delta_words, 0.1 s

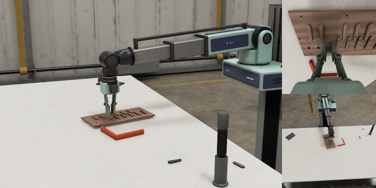R -139 550 1791, 0 100 1, 85 -1 52, 14. Base. Camera 601, 0 26 97, 100 1 0

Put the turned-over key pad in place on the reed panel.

R left 1 down 11 near 5 tipnear 1 ccw 1 close 14 B500500500
